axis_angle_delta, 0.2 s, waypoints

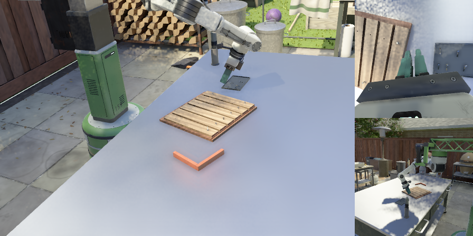R 668 -42 833, -41 -18 -89, -16 98 -13, 11. Base. Camera 1255 -1514 1559, -44 75 -50, 89 45 -10

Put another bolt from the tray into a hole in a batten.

position: 1.6 2.3 0.0; rotation: -0.14 0.93 -0.34 15.5
base: 0.0 0.0 0.0
